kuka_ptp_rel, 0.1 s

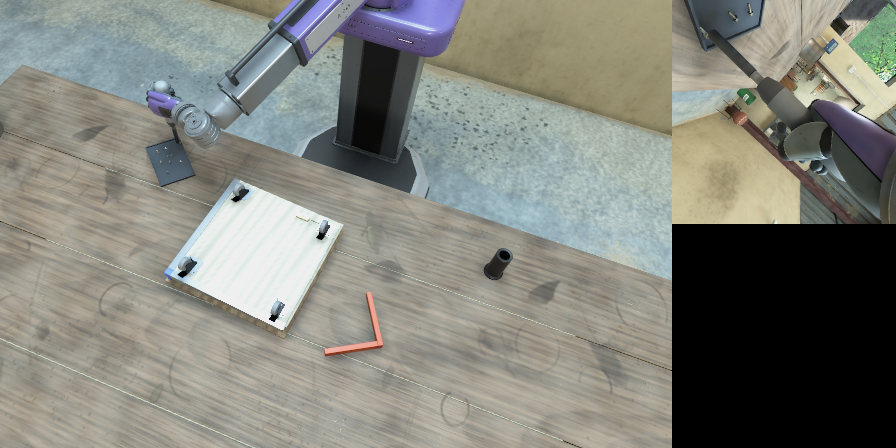R joints 24 70 165 -81 -90 14, 470 -432 161, -90 -43 -5, 44 -88 -18, 0, tips 35 65 101, 19 32 74, 6 29 74, -8 26 69, -20 27 70. Torso joints 690. Base. Camera 1275 283 1107, -51 -14 -85, -35 94 5

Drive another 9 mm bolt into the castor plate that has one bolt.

GRIP(0.2)
